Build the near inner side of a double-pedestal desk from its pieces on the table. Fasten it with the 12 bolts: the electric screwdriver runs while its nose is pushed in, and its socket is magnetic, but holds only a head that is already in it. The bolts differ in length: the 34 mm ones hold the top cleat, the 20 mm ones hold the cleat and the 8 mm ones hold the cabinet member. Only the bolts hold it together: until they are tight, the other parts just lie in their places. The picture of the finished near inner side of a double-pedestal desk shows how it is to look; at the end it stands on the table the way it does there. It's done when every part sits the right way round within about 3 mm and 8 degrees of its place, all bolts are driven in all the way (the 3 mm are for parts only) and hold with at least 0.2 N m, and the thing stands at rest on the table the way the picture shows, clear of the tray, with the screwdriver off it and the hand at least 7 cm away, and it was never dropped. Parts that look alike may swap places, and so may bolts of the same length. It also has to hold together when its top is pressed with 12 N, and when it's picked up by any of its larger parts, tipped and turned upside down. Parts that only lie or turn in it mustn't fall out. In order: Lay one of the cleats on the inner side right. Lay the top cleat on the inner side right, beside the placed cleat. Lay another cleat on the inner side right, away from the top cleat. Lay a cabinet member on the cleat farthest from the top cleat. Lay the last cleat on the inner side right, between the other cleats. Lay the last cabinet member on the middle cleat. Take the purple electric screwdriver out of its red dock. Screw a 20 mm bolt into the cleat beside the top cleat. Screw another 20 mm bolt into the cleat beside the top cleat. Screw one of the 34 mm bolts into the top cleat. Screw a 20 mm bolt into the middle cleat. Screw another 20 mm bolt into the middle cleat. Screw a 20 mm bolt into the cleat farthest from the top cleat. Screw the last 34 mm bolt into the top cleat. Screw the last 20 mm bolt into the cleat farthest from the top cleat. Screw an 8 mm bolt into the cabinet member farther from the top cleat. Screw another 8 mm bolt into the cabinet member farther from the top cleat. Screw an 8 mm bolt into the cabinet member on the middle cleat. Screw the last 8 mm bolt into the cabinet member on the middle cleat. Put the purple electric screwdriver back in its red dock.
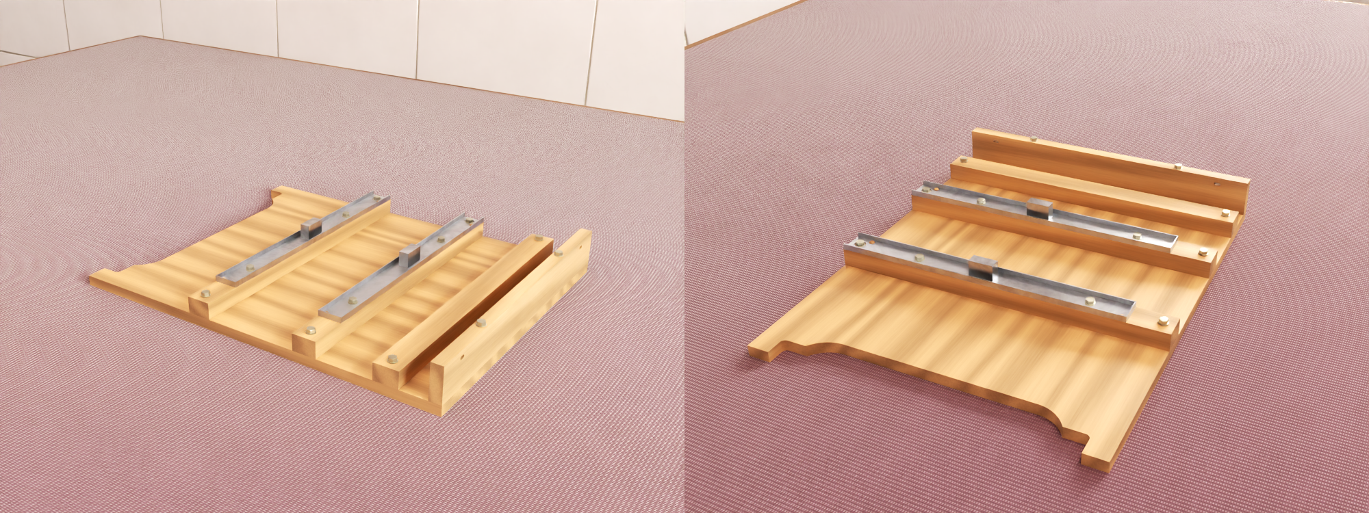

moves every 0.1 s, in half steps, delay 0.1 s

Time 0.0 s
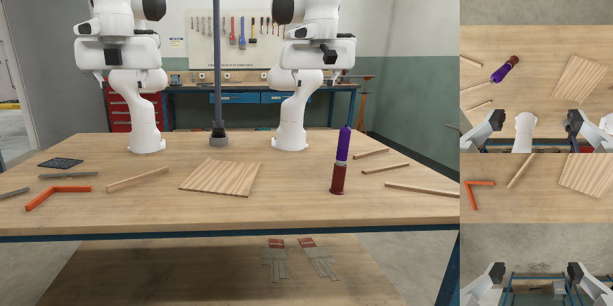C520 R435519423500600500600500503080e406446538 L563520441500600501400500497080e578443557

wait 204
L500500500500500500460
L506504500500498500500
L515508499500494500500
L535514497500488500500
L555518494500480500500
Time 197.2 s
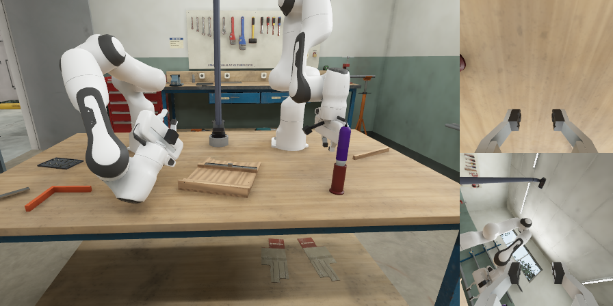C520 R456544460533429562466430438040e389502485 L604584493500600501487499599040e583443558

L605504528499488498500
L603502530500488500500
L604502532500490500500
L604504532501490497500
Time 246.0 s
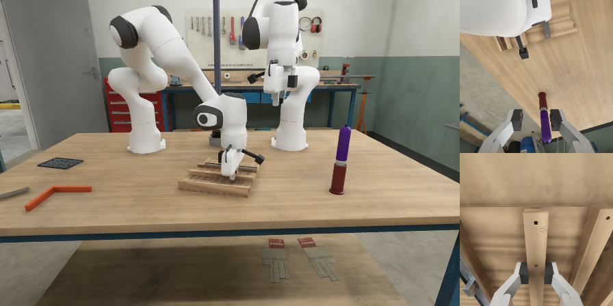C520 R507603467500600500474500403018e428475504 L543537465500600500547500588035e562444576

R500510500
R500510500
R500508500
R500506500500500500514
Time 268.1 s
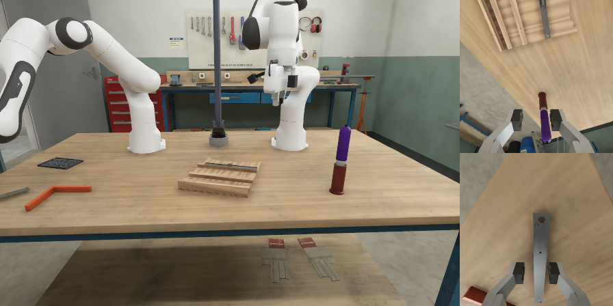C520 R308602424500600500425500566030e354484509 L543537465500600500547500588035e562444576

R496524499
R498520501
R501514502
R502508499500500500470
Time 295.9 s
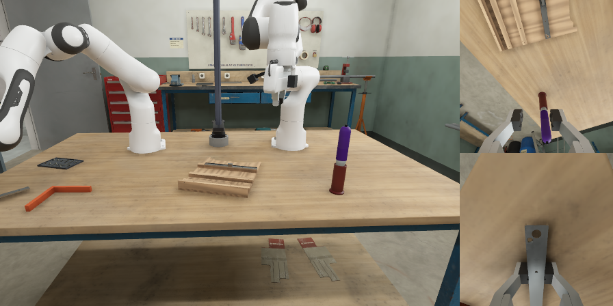C520 R308606424500600500425500566018e352486510 L543537465500600500547500588035e562444576

R513456502500502500500
R527454505498504501500
R551456512496504501500
R569460517496506501500
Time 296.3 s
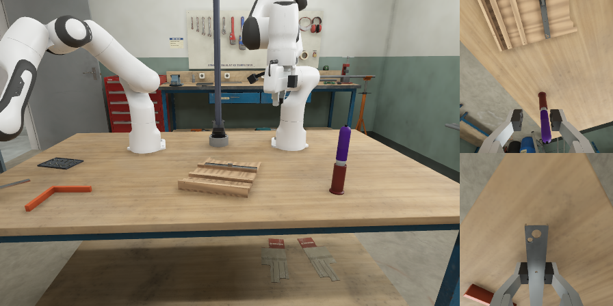C520 R311598424499600499426500567018e354480512 L543537465500600500547500588035e562444576

R586466522494506502500
R593470525494508502500
R594470527492508503500
R592470528493508504500
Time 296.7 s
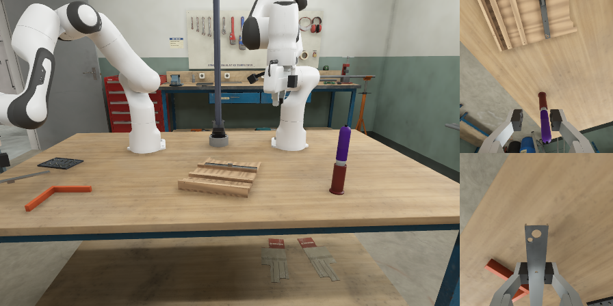C520 R330590429497600494430502571018e365465518 L543537465500600500547500588035e562444576

R593470530491508505500
R595468531491508503500
R593468532489508504500
R593468532489510504500 L500500500500500500489
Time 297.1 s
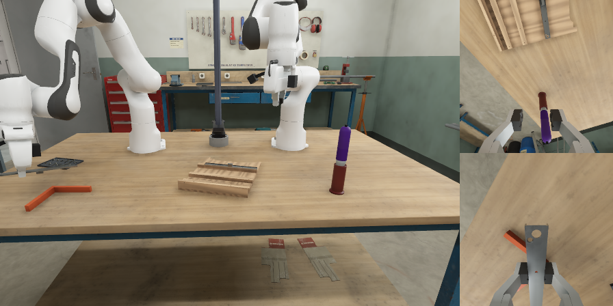C520 R347584435493599487434505575018e374457523 L543537465500600500547500588035e562444576

R593470530487510505500 L498500501504500499500
R594470529485510505500 L496500499510498499500
R598472528483508506500 L492500496517494501500
R596472526483508506500 L491498492523492500500
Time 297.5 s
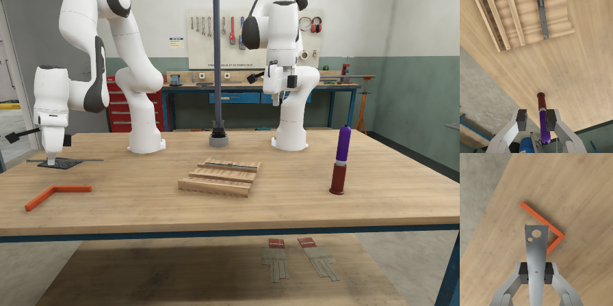C520 R367577442488597478440511579018e387450531 L543537465500600504547497588024e563444574

R586474523482508504500 L489500491527490499500
R579474520482508502500 L487500492529490499500
R576474518482508502500 L487500494530490500500
R579472520482508502500 L487498494532490500500
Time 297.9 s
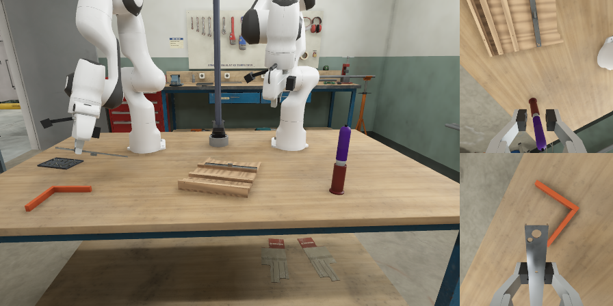C520 R387570447482592464446522581018e396445542 L540536463500597525539477589024e570444558

R581472521479506501500 L487498492531492498500
R584472522475506502500 L486498490533492497500
R588470523473508501500 L484498491535490497500
R592464521470508500500 L485498493537490496500
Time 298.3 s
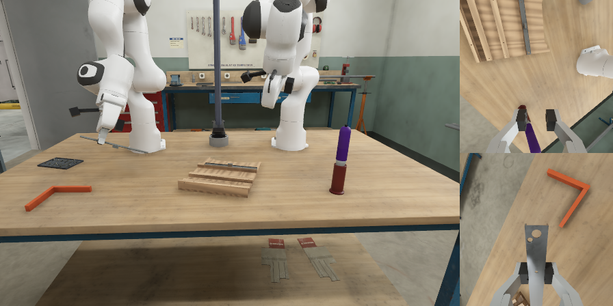C520 R402565452480585452450533580018e400443549 L538536462499590543534460585024e576446545

R596462520470508498500e519494557 L485496493537490496500
R597464518469506496500 L484496491538490493500
R596466516466506495500 L484498491538492493500
R597466518466504495500 L484500491538492493500e518562416
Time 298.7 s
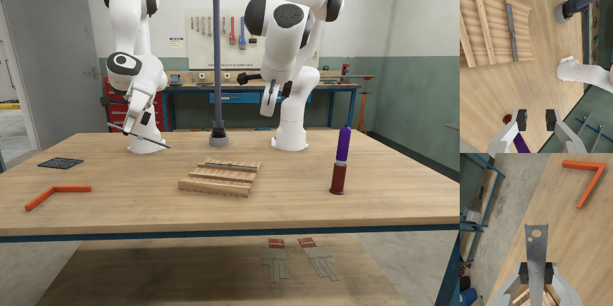C520 R425556457478571434456554572018e405442562 L534535460498574567524435572024e584457523

R599462517466502493500 L484498491538492493500
R599460517466500488500 L486498490538494493500
R601462516466500486500 L484498491537494492500
R603466518466500486500 L484498491539494491500
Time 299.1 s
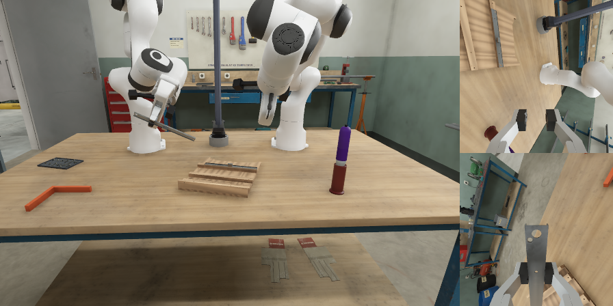C520 R442550460480556420462571559018e407443568 L532534458497557582518419556024e585467511

R603470518468498486500 L483496489539496491500
R602472514470496485500 L482496489539496491500
R603474511471496483500 L482496489539498491500
R603476511473494482500 L483496489539498491500
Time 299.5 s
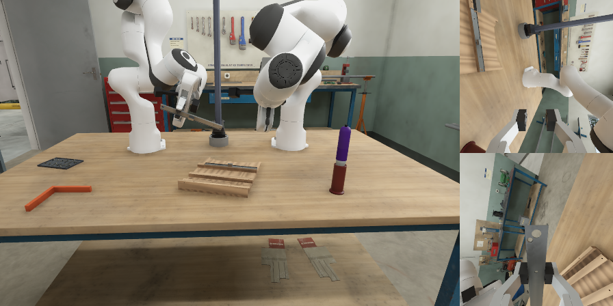C520 R464543463485538409470586540018e410443567 L529533455496533594509406533024e582482499

R603478511473492482500 L484496491537498490500
R601480512475492481500 L485498501533500491500
R600482514476492481500 L486498513528500495500
R603482518477490482500 L488498527518500498500
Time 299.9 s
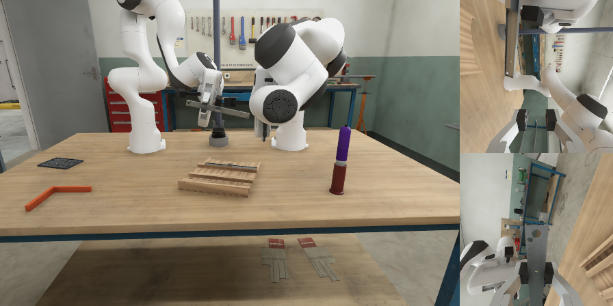C520 R485538465493521402482596522018e416444557 L526533454497509600502400509024e577497492

R599482519479490482500 L493496534510500499500
R589482518482490483500 L498498530
R572484518484492484500 L501500521502498499500
R551490514488494489500 L501500510
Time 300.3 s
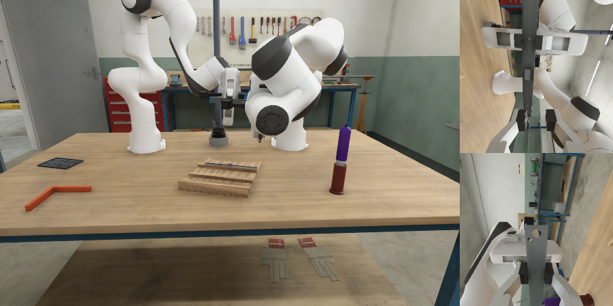C520 R508534469502505400495600505018e425448545 L524532460497499600500400499024e579493494

R530494509494496494500
R511498502
hold
hold
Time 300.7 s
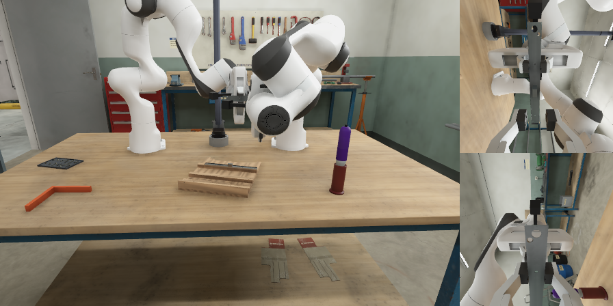C520 R513533471504501400500600501018e427449543 L524532461496499600500400499024e580492494

hold
R500500500
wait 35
L501500504
L501500510
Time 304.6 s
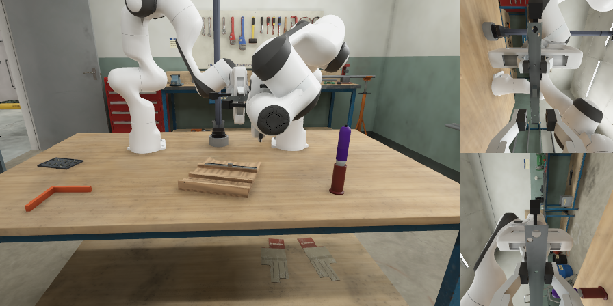C520 R513533471504501400499600501018e427449543 L524532461496499600500400499024e580492494

L500502519
L500502525
L500502532501500502500
L501502534
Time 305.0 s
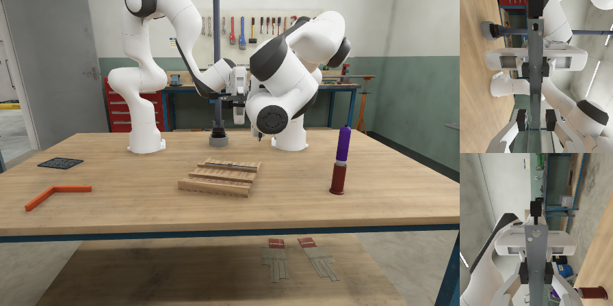C520 R513533471504501400499600501018e427449543 L524533465497499600500400499024e581489496

L500500532
L500500525
L500500519
L500500513500498500500
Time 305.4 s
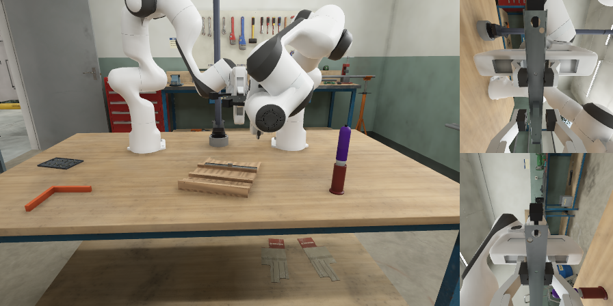C520 R513533471504501400499600501018e427449543 L524533472497498600501400498024e583482499

L501498508
L501500504500500500476
L501500502
hold
